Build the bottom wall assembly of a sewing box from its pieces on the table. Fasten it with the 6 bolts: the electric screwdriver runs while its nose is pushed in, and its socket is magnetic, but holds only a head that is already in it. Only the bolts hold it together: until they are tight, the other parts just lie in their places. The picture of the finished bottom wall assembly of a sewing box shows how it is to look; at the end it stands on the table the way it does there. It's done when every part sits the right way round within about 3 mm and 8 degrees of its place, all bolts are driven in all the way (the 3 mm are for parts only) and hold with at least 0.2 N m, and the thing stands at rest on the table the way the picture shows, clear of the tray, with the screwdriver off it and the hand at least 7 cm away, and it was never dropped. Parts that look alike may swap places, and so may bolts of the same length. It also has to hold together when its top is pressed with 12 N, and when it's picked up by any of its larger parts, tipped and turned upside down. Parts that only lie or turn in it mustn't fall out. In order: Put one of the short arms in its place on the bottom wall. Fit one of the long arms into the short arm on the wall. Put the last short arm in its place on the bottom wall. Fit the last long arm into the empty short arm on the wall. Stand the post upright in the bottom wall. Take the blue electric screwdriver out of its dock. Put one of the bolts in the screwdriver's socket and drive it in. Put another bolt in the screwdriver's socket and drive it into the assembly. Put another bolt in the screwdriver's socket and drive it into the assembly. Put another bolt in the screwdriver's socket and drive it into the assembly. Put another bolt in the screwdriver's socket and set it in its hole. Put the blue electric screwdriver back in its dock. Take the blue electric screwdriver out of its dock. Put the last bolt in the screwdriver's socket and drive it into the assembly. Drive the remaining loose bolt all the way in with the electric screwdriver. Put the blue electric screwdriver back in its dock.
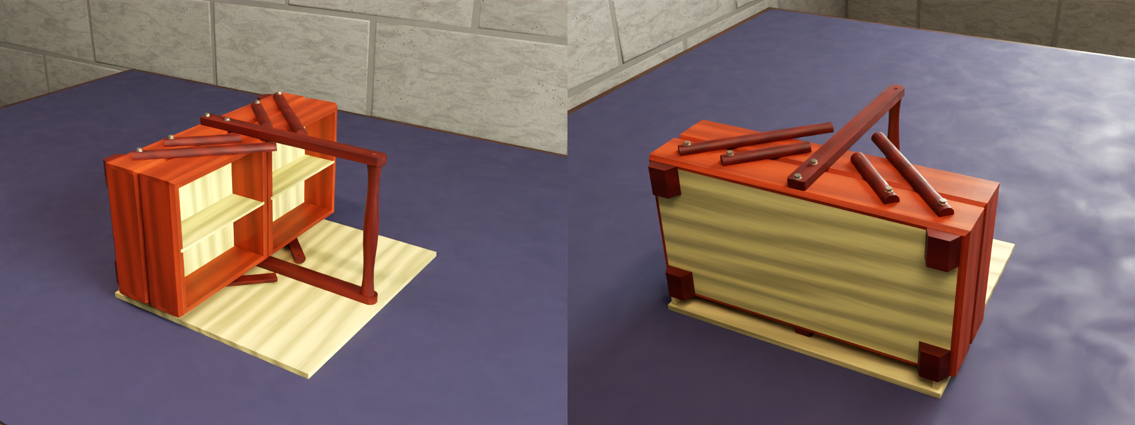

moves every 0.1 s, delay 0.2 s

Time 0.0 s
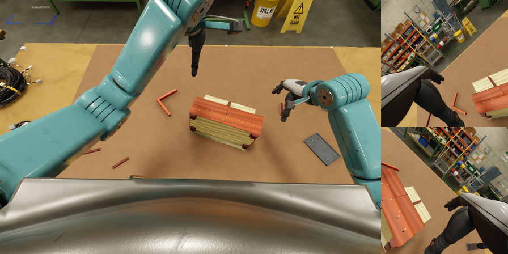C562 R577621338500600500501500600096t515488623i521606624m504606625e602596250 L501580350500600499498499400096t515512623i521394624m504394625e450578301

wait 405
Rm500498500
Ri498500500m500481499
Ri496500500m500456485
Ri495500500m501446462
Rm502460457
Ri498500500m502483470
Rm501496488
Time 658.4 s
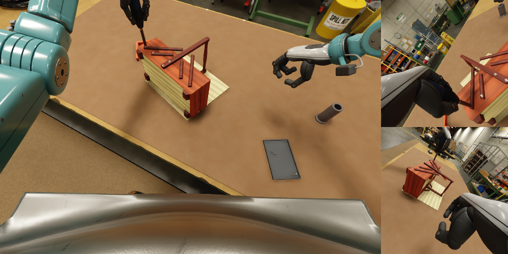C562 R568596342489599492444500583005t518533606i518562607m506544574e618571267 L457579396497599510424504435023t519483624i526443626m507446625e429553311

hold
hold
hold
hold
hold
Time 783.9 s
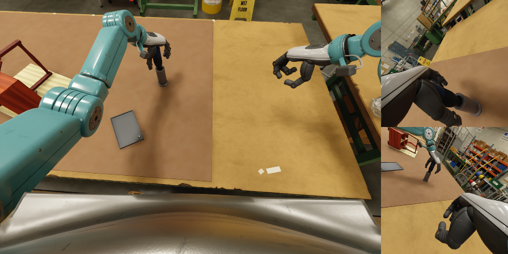C562 R568597342488599492444500583005t518533607i518562608m507543574e614577266 L467618391496600508436504424070t514501624i523416625m507415625e436577301

Lt501497500
hold
hold
hold
Lt500501500
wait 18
Lt500501500
hold
hold
hold
hold
hold
hold
Lt500499500
hold
hold
hold
hold
hold
hold
hold
hold
hold
Lt499500499
hold
Lt499500500
L500498500
L500489500
L500477500
L499462500t501500500
L499455501499500500500t501499500
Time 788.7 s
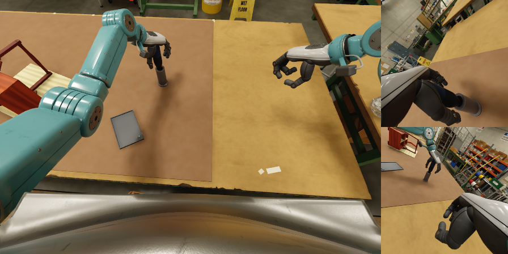C562 R568597342488599492444500583005t518533607i518562608m507543574e614577266 L467617391496600508435503424068t514499624i523416625m507415625e436576300

L499455505496500500500t501498500
L499463508493500500500t500497500
L499476509492500500500t500496500
L499487506493500500500t500496500
Lt500495500
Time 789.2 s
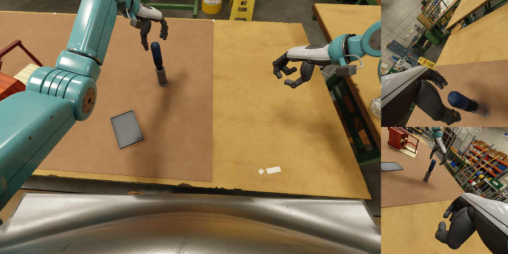C562 R568597342488599492444500583005t518533607i518562608m507543574e614577266 L466595393496600502435499424066t515497624i523416625m507415625e437562308

L500498501
hold
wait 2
Lt500499500
hold
hold
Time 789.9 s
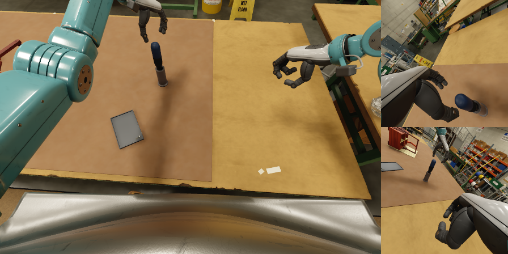C562 R568597342488599492444500583005t518533607i518562608m507543574e614577266 L466593394496600497435495424060t515491624i523416625m507415625e438557310

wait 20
L500501500
L500505495
L500512488500500501500
L499524486
L500534489501500501500
L500536494
L500531499t500501500i500499500
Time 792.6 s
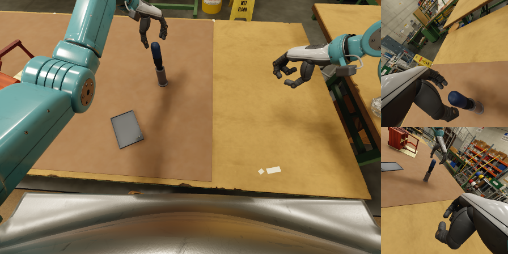C562 R568597342488599492444500583005t518533607i518562608m507543574e614577266 L466598390495600497435495424060t515491624i523416625m507415625e436565307

L499525501
L500522500m500499500
L500519500
L501516500
L500510500
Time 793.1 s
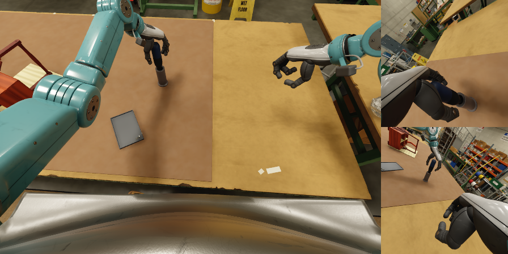C562 R568597342488599492444500583005t518533607i518562608m507543574e614577266 L466613389494600498436495424061t515491624i523415625m507415625e437572303

hold
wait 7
L500502500
L500503500t500500501
hold
L500504500
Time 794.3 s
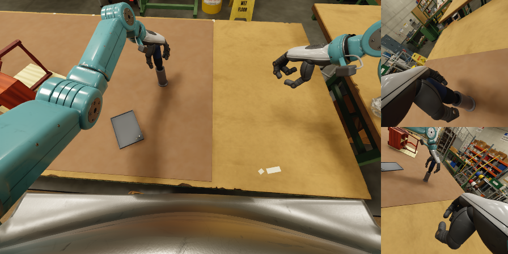C562 R568597342488599492444500583005t518533607i518562608m507543574e614577266 L466618389494600499436495424062t515492624i523415625m507415625e437572303

hold
hold
L499504499
Lt499500499
hold
hold
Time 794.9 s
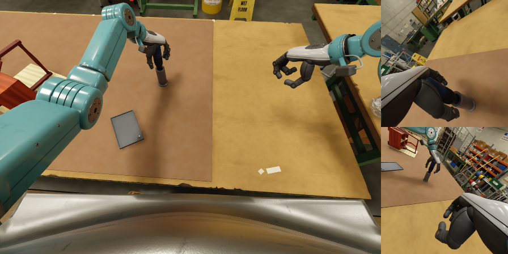C562 R568597342488599492444500583005t518533607i518562608m507543574e614577266 L466618389494600499436495424062t515492625i523415625m507415625e437573303

L500504500
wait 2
L499504499
hold
Lt501500500
hold
Lt500499500i500505500m500505500
Lt500499500
Li500505500m500505500
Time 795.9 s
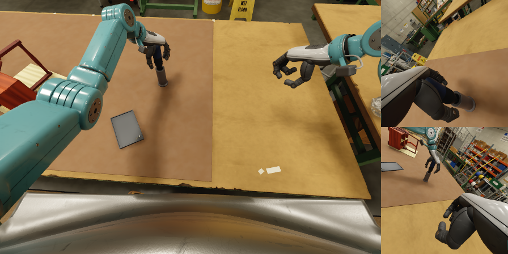C562 R568597342488599492444500583005t518533607i518562608m507543574e614577266 L466618389494600499436495424062t515492624i523415625m507415625e437573303

Li500505500m500505500
Li500505500m500505500
Li500505500m500505500
Li500505500m500505500
Li500505500m500505500
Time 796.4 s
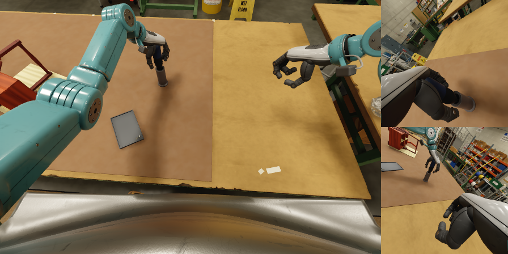C562 R568596342488599492444500583005t518533607i518562608m507543574e614577266 L466618389494600499436495424052t515491624i523425625m507424625e437573303

Li500504500m500505500
Li500505500m500505500
Li500504500m500505500
Li500505500m500505500
Li500505500m500505500
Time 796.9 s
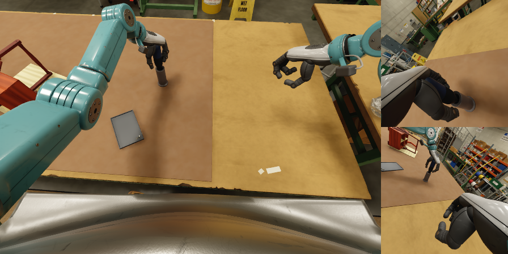C562 R568596342488599492444500583005t518533607i518562608m507543574e614577266 L466618389494600499436495424044t515491624i523432625m507432625e437573303

Lt500497500i501500500m500501500
Lt500490500i500502499m500502499
Lt501484499i499505498m500505497
Lt501482498i499508497m499508496
Lt500489499i499509498m499509497
Lt500490498i499513497m499512496
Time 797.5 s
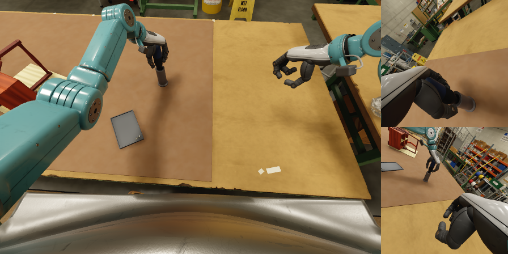C562 R568597342488599492444500583005t518533607i518562608m507543574e614577266 L466618389494600499436496424034t516483624i524434625m507435625e437573303

hold
hold
hold
hold
Lm500510496
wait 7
L498498499i497511497
L498490499
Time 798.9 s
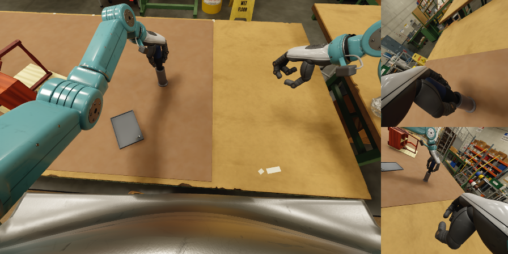C562 R568597342488599492444500583005t518533607i518562608m507543574e614577266 L466618389495600499436496424027t516479623i525437625m506437625e437573303

L499478500t500489498
L500467500
L500462500t499488498
L499461500
L499461500
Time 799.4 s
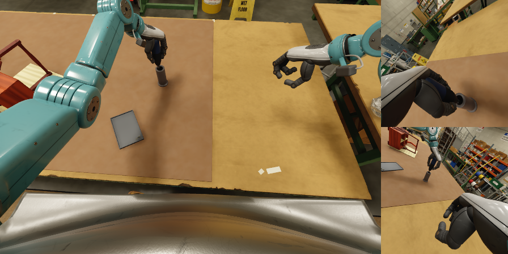C562 R568596342488599492444500583005t518533607i518562608m507543574e614577266 L466611388495600498436495424028t516480624i523437626m506438625e436571303

L499460500t498488498
L500465500
L501475500
L501485500
hold
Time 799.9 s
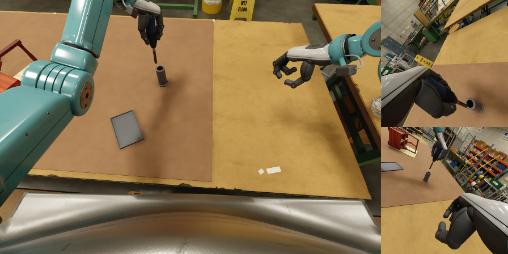C562 R568596342488599492444500583005t518533607i518562608m507543574e614577266 L466591389494600498436495424028t515480624i523438625m506438625e436564307

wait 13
Lm500508497
hold
hold
hold
hold
Li499510496
hold
hold
hold
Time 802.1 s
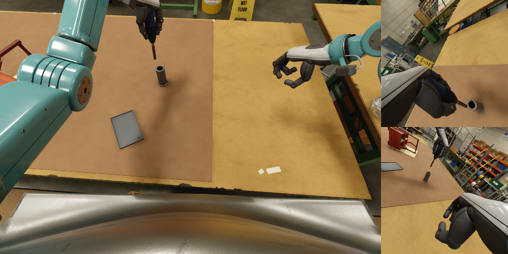C562 R568597342488599492444500583005t518533607i518562608m507543574e614577266 L466588389494600498435495424028t515480624i524438625m506438625e436563308

hold
hold
hold
Lt500488498
hold
hold
hold
hold
hold
hold
hold
hold
Lm500509496
hold
hold
hold
hold
hold
hold
hold
hold
hold
hold
hold
hold
hold
Li498511496
hold
hold
hold
hold
hold
hold
hold
hold
Lt500488498
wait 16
Lt501488498
hold
hold
Lt500487498
hold
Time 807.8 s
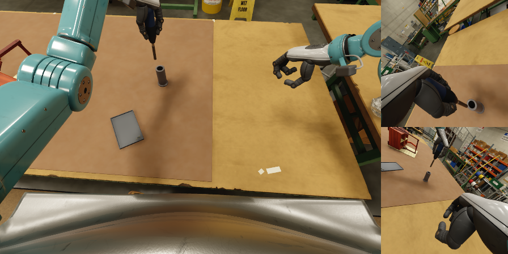C562 R568597342488599492444500583005t518533607i518562608m507543574e614577266 L466588389494600498435495424028t516481624i524438625m506438625e436563308

hold
B499503504
B494511515
B487523530
B480534544
Lt499488498 B475543555
B472549563
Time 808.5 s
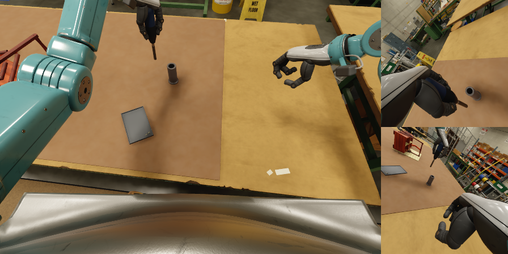C562 R568597342488599492444500583005t518533607i518562608m507543574e616577265 L466588388494600498436494424028t516481624i524438625m506438625e438562309

B470552568
B469551568
B471548563
B475542555
B480534545
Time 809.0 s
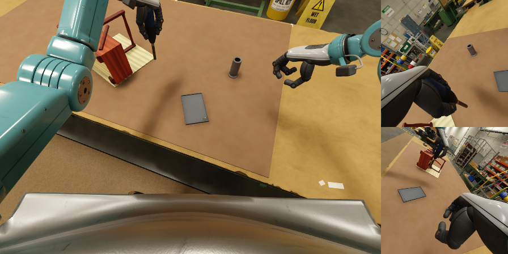C562 R568597342488599492444500583005t518533607i518562608m507543574e619577265 L466588389494600498436495424028t516481624i524438625m506438625e441563310

B486523532
B494512516
hold
hold
hold
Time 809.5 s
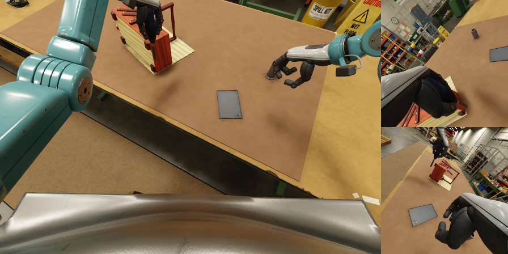C562 R568596342488599492444500583005t518533607i518562608m507543574e615577266 L466588389495600498435495424028t516481624i524438625m506438625e436563308

hold
hold
hold
hold
hold
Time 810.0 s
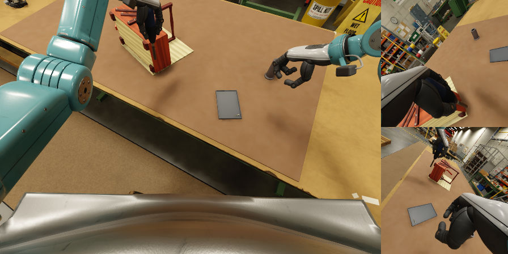C562 R568597342488599492444500583005t518533607i518562608m507543574e614577266 L466588389494600498435495424028t516481624i524438625m506438625e436562308

hold
hold
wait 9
R497506501500500499500
R492515502501500498500
R486526504502500497500
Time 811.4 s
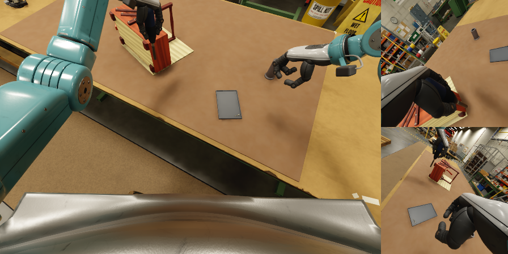C562 R568597342488599492444500583005t518533607i518562608m507543574e614577266 L466588389494600498435495424028t516481624i524438625m506438625e436563308

R481535506503500497500
R479541507503500497500
R478544507502500497500
R477544507502500497500
R476545507502500497500
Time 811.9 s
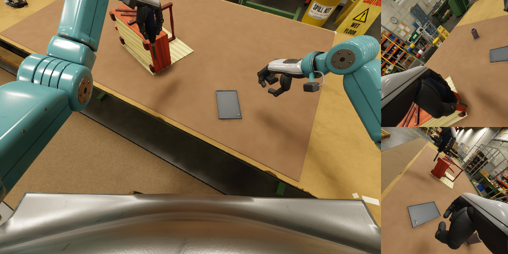C562 R561611345493600495444500583005t518533607i518562608m507543574e609583266 L466588389494600498435495424028t516481624i524438625m506438625e436563308

R477543507503500497500
R480540506503500497500
R484531505502501497500
R489522503
R494511502501500499500
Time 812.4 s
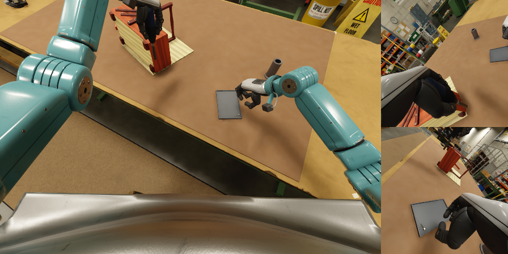C562 R548636349499600499444500583005t518533607i518562608m507543574e596593267 L466588389494600498435495424028t516481624i524438625m506438625e436563308

hold
hold
hold
hold
hold
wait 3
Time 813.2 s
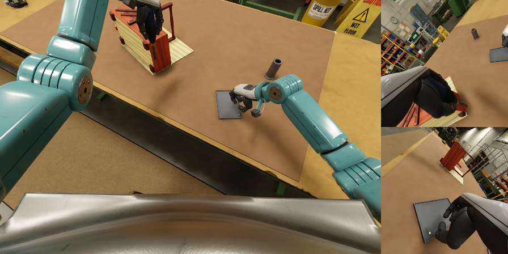C562 R546640350500600500444500583005t518533607i518562608m507543574e594594267 L466588389494600498435495424028t515481624i524438625m506438625e436563308

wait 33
Lt499488498
hold
hold
hold
hold
hold
R500503496500498500500
R500507492500494500500
R500511487500490500500
R501513484501488500500
R501515487500490500500
R500514493
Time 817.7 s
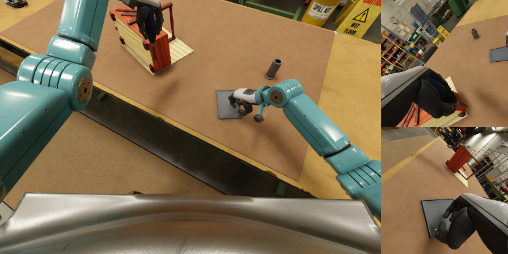C562 R546644345500600500434500575005t518533607i518562608m507543574e597594264 L466588389494600498435495424028t515481624i524438625m506438625e436563308

R500510498500498500500
hold
hold
Rt500499500
hold
hold
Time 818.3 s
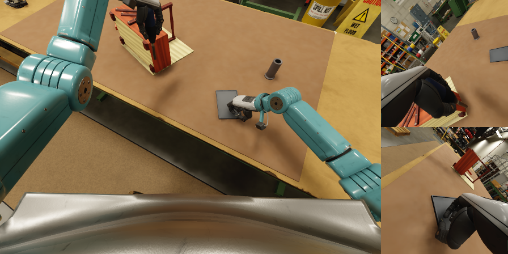C562 R546648343500600500431500572005t517532606i518562608m507543574e597594264 L466588389494600498435495424028t515481624i524438625m506438625e436563308

Rt499499500
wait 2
R500501500
R500503500
R500504500
R500504500t500500501
R499504501
R498504503
R496504503t501500502
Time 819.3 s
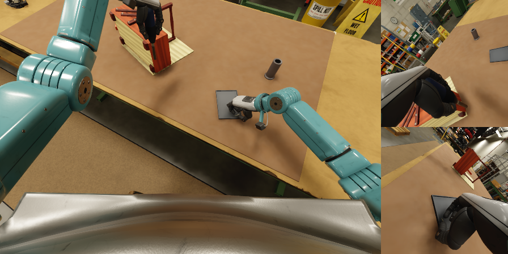C562 R546649343500600500431500572005t517532605i518562608m507543574e597594264 L466588389494600498435495424028t515481624i524438625m506438625e436563308

R496504503
R496504503
R495504503
R495503503
R496503503
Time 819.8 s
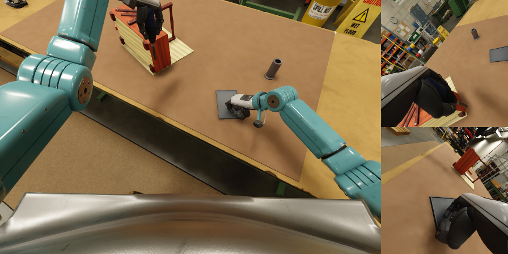C562 R545649345500600500431500572005t518533606i518561608m507543574e595594266 L466588389494600498435495424028t515481624i524438625m506438625e436563308

R496503503i500501500
R496503504
R496504503
Rt500499501
R500504499
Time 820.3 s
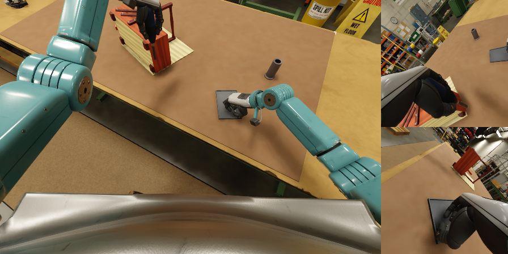C562 R543649347500600500431500572004t518533606i518561607m507543574e593595268 L466588389494600498435495424028t515481624i524438625m506438625e436563308

R502504498
R503504496
R504504495 Lm500509495
Ri499501501
Rt499498501
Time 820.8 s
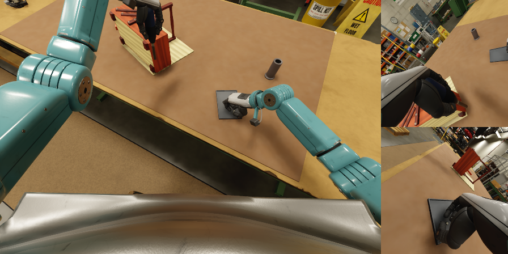C562 R543649347500600501431499572004t518533606i518562607m507543574e593595267 L466588389494600498435495424028t515481624i524438625m506438625e436563308

R502505498 Li498510497
Lm499509496
hold
Rt500497501i500500502
Lt500488498
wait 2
R502505498
hold
R502504498
R502502498t500499501i499500502
R502499498
R501495498t500501500
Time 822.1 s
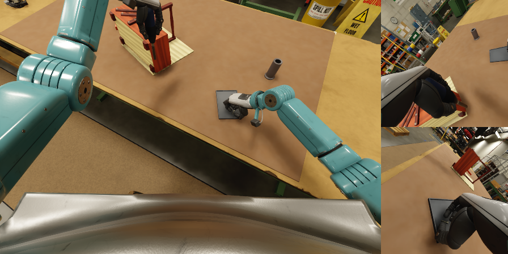C562 R543649346500600501431499572006t517531607i518562608m507543574e594595267 L466588389494600498435495424028t515481624i523438625m506438625e436563308

R501493499i500499500
Ri500499499
Rt500501499i500500498
hold
hold
